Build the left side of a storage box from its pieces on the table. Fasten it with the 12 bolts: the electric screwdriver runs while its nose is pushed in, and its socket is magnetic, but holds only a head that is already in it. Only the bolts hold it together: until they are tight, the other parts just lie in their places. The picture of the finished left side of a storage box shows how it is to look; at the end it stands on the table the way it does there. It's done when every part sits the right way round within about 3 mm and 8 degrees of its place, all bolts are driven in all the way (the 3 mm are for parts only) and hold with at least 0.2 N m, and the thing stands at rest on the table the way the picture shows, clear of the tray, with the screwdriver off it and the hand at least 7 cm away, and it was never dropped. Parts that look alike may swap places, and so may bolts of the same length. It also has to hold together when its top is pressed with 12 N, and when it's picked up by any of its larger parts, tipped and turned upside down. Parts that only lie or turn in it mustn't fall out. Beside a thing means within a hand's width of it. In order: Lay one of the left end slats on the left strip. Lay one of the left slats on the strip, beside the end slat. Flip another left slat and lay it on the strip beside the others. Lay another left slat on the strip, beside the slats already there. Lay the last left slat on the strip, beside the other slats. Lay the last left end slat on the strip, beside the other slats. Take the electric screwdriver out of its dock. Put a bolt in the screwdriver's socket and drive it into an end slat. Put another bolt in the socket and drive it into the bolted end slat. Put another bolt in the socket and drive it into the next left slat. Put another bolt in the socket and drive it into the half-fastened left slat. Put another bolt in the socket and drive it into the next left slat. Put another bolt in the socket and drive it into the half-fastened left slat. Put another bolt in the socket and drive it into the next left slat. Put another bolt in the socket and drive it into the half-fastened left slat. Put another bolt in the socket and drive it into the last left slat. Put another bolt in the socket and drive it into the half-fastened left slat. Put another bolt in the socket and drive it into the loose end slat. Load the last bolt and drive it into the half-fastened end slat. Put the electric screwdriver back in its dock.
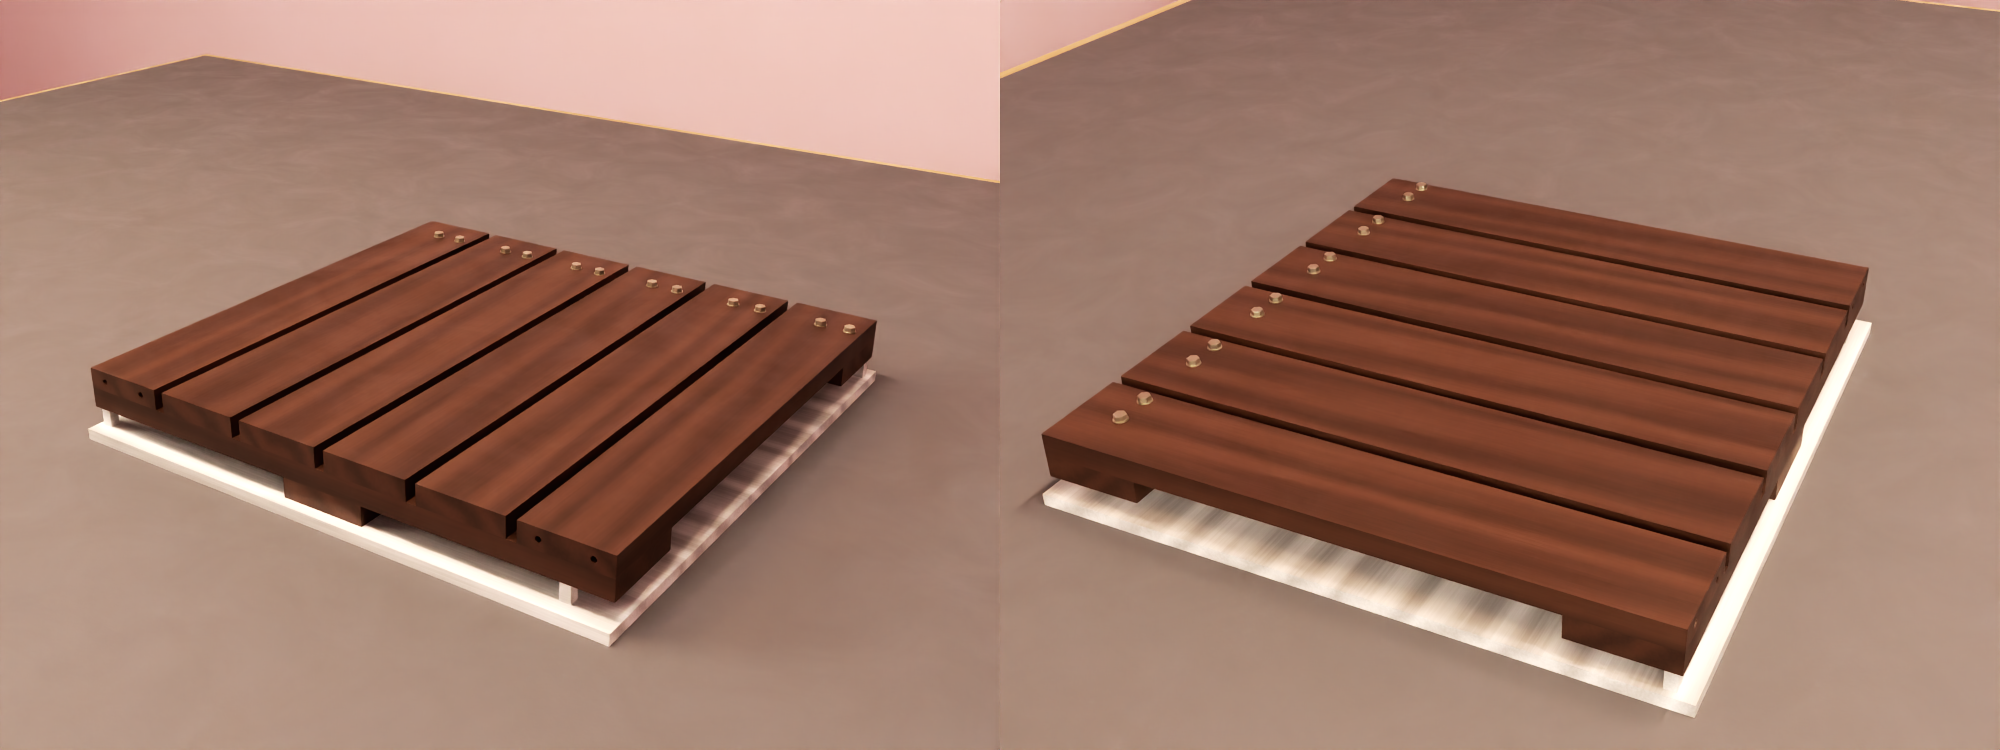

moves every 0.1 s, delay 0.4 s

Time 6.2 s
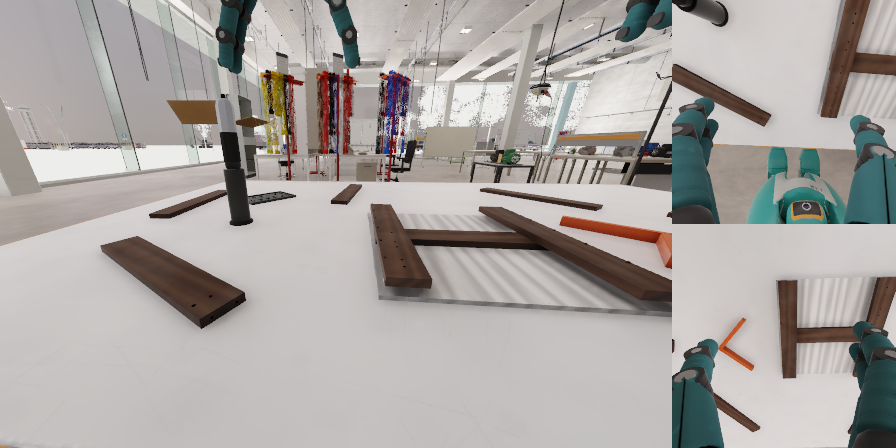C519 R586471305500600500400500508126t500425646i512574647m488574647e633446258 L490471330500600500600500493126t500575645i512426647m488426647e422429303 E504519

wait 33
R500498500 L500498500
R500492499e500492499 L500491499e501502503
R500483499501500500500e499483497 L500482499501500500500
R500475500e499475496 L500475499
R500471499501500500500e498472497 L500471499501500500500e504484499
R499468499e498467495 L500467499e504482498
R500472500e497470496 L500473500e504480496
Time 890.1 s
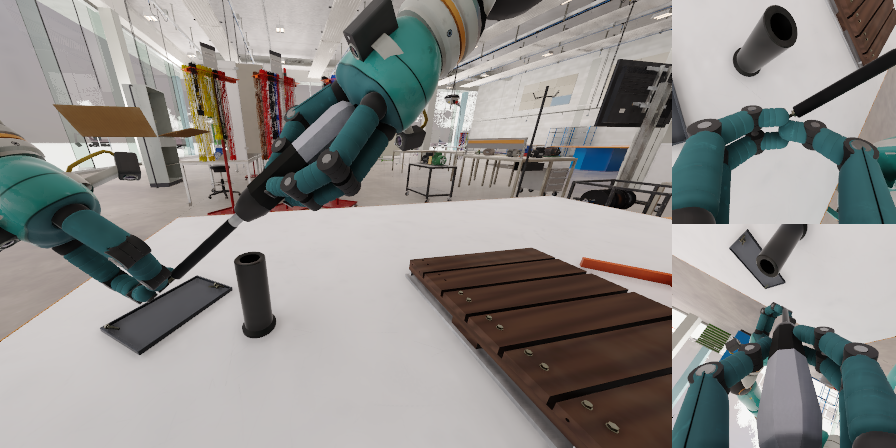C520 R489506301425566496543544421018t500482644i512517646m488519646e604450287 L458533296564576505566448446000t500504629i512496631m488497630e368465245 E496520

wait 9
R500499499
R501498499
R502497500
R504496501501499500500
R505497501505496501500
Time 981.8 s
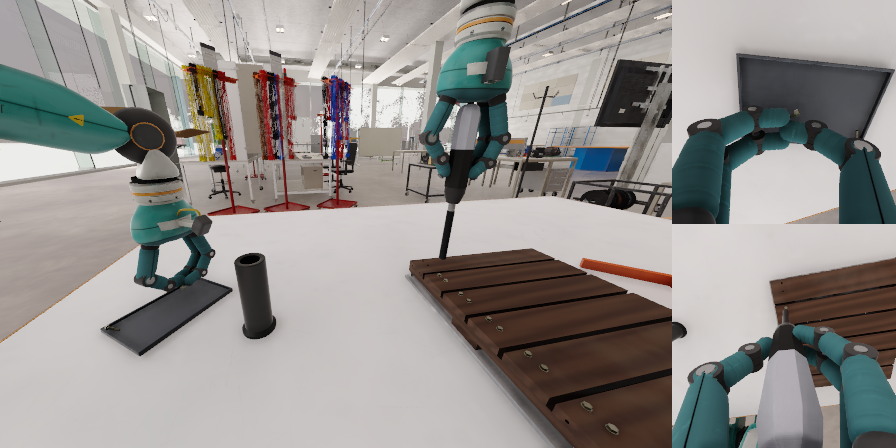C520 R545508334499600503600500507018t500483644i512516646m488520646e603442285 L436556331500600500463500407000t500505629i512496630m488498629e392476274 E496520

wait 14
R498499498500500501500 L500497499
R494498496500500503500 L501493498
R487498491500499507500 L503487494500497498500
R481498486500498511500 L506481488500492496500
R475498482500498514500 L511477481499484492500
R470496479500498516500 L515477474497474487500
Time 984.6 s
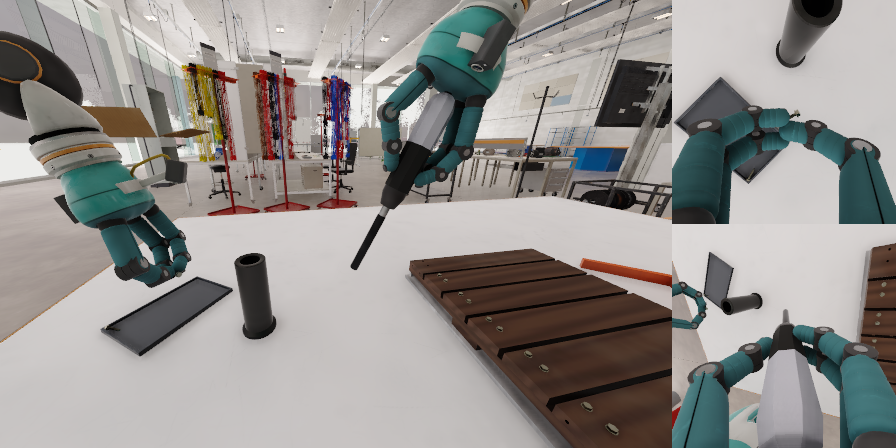C520 R520505317456590502589544513018t500483644i512516646m488520646e611447281 L450539309539592501539485409000t500505629i512496630m488498629e376470258 E496520

R470498480501498515500 L504497493494491493500
R474501485501498512500 L502499497
R479504490500499508500e492506508
R486506493500500504500
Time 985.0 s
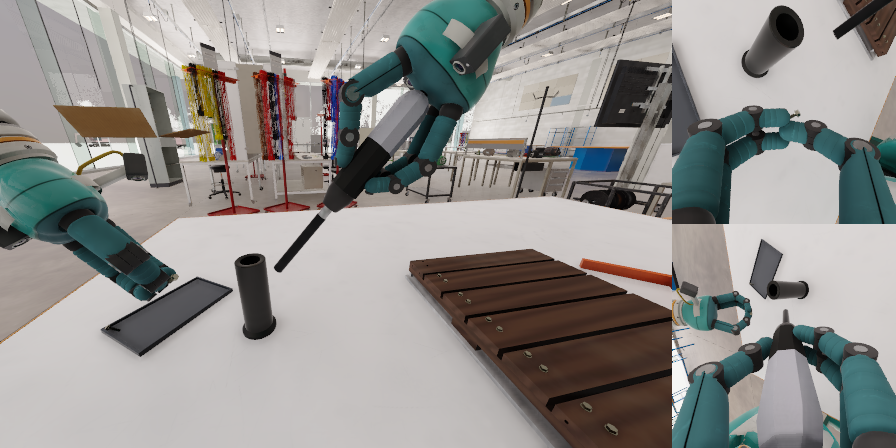C520 R505504306434575501574565517018t500483644i512516646m488520646e613451280 L457535298561579504565453441000t500505629i512497630m488498629e369468246 E496520

R491505497
R494503499
R497502500
hold
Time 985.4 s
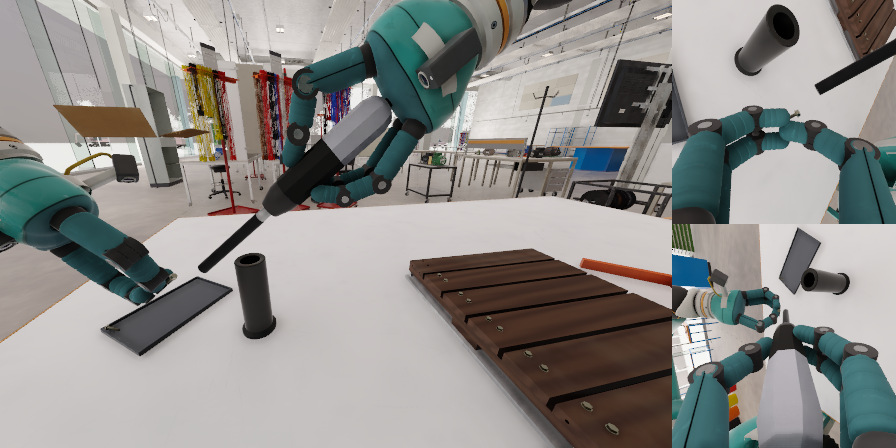C520 R494505300423564500563576518018t500483644i512516646m488520646e611455282 L458534296564576505566448446000t500505629i512497630m488498629e368468244 E496520

hold
hold
hold
hold
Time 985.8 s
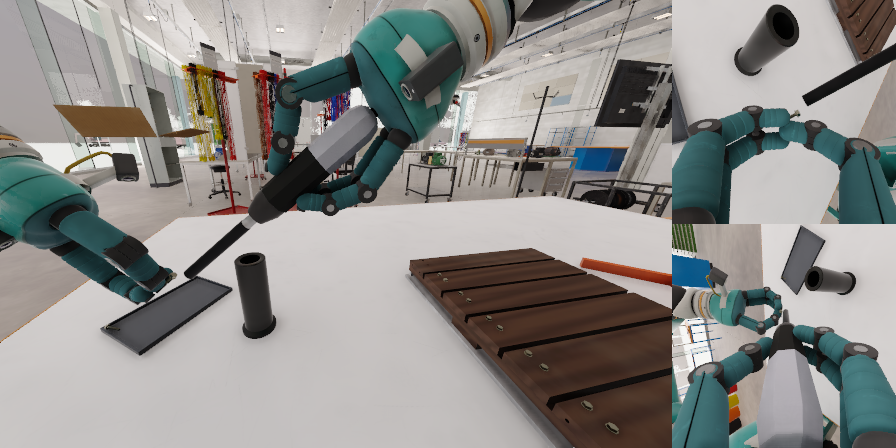C520 R492506300423563500562576518018t500483644i512516646m488520646e609456284 L458534296564576505566448446000t500505629i512497630m488498629e368468244 E496520

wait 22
Rm500476490
hold
hold
hold
hold
hold
hold
hold
hold
hold
R500499500
R499498499
R498498499
R497498499t500526487
R496497499
R496497499
R497498499
R498499499 L500499500
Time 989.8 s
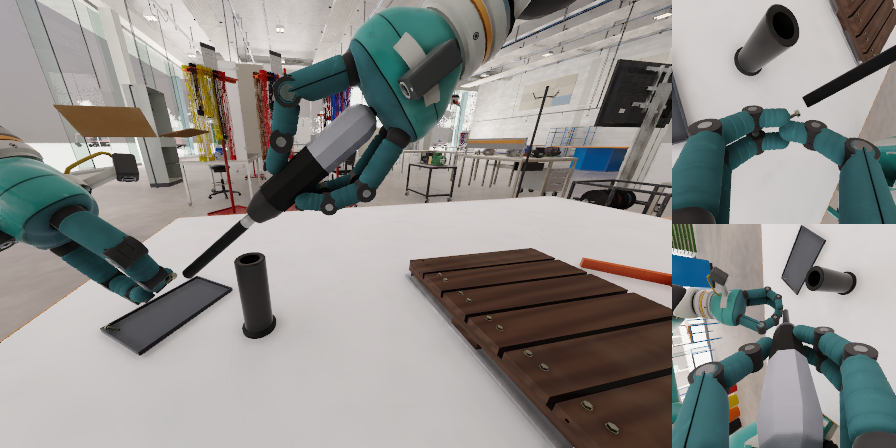C520 R491506300423563500562576519018t500483644i512516646m488520646e609455284 L458534296564576505566448446000t500505629i512497630m488498629e368468244 E496520

R498500499
R498501499
R498501500499500500500
R498501500497502500500
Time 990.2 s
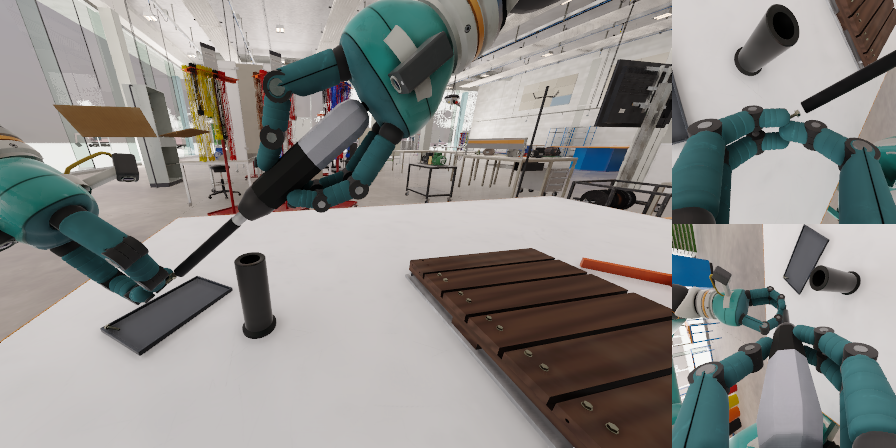C520 R490505299423563500562576519018t500483644i512516646m488520646e607455285 L458534296564576505566448446000t500505629i512497630m488498629e368468244 E496520

R499501500495505500500
R499501500491508500500 L500500500m500504498
R499501500487511500500 Lt500495497m500503498
R499500500483514500500
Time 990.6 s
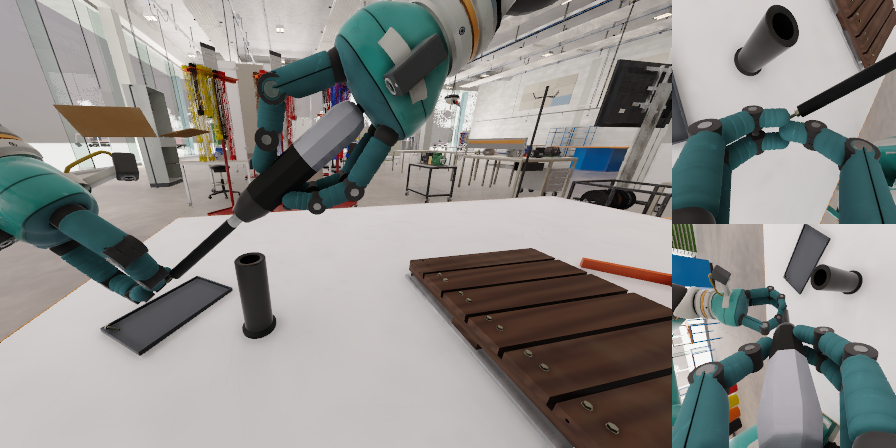C520 R489505299423563500562576518018t500483644i512516646m488520646e607455286 L458533296564576505566448446000t500505629i512497630m488498629e368468244 E496520

R499500500481516500500e497493501 Li500505498
R499500501480517499500
R499499500480516499500 Lt500496497
R500499500481516500500 Li500504498m500503498
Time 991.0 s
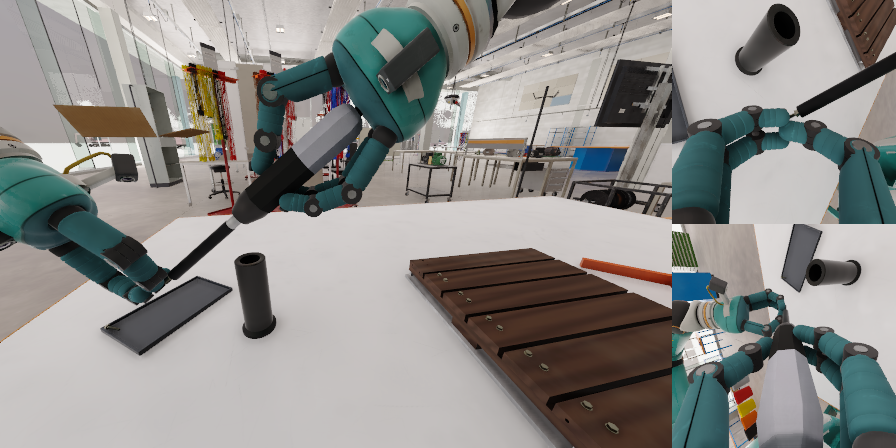C520 R488506299423563501563577501018t500483644i512516646m488520646e606455286 L457534296564576505566448446000t500504629i512496630m488498630e368468244 E496520

R500500500481517500500
R500500500480517499500
R499500500481515499500
R500499500484514500500
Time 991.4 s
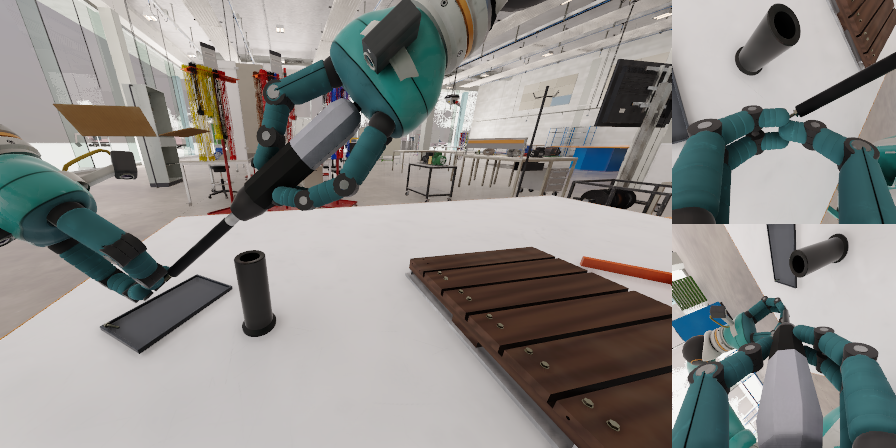C520 R488506303423564501560572464018t500483644i512516646m488520646e605452291 L457534301564576505566448446000t500504629i512496630m488498630e367468248 E496520

R500499500487511500500
R500499500491508500500
R500499500495505500500
hold
